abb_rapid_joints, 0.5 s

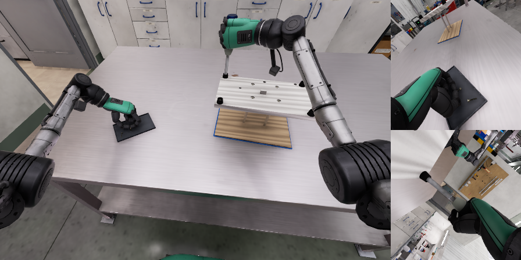R joints 68 7 -21 60 78 -52 -144, 770 -16 285, 94 33 -9, -34 93 -16, 0, tips 35 64 103, 20 39 66, 5 37 66, -9 34 61, -22 32 59. L joints 54 31 -15 49 72 -94 -74, 567 321 0, -17 -9 -98, -35 94 -2, 0, tips 18 -41 105, 19 -54 107, 6 -45 63, -10 -43 56, -22 -42 51. Torso joints 205. Base. Head 7 39. Camera 157 10 491, 65 9 -75, 11 -99 -2
T_ROB_R: MoveAbsJ [67.6,6.8,-20.6,59.7,77.7,-52.1,-143.7], vmax, fine, tool0;
T_ROB_R: g_MoveTo 0.0;
T_ROB_R: Set_thumb [34.9,64.1,102.7];
T_ROB_R: Set_index [20.4,38.7,66.3];
T_ROB_R: Set_middle [5.3,37.2,66.5];
T_ROB_R: Set_ring [-9.3,33.5,61.2];
T_ROB_R: Set_little [-22.1,32.1,59.0];
T_ROB_L: MoveAbsJ [54.3,31.2,-14.6,48.8,72.0,-93.9,-74.3], vmax, fine, tool0;
T_ROB_L: g_MoveTo 0.0;
T_ROB_L: Set_thumb [18.2,-40.8,104.8];
T_ROB_L: Set_index [19.0,-54.0,106.5];
T_ROB_L: Set_middle [6.3,-44.7,62.8];
T_ROB_L: Set_ring [-10.5,-42.9,55.8];
T_ROB_L: Set_little [-21.9,-42.1,50.8];
Set_torso [205.5];
Set_base [0.0,0.0,0.0];
Set_head [6.5,39.0];

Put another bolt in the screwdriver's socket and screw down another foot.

T_ROB_R: MoveAbsJ [66.9,6.5,-20.3,59.3,78.3,-51.4,-145.8], vmax, fine, tool0;
T_ROB_R: Set_thumb [34.3,64.7,102.8];
T_ROB_R: Set_index [20.7,45.6,55.9];
T_ROB_R: Set_middle [5.1,45.2,60.5];
T_ROB_R: Set_ring [-10.6,43.5,58.2];
T_ROB_R: Set_little [-22.6,41.9,47.0];
T_ROB_L: MoveAbsJ [54.6,31.2,-14.7,48.6,71.9,-94.1,-74.2], vmax, fine, tool0;
T_ROB_L: Set_thumb [18.3,-44.8,103.7];
T_ROB_L: Set_index [20.0,-50.1,104.7];
T_ROB_L: Set_middle [6.3,-44.4,62.9];
T_ROB_L: Set_ring [-10.7,-43.2,55.7];
T_ROB_L: Set_little [-21.2,-41.3,51.3];
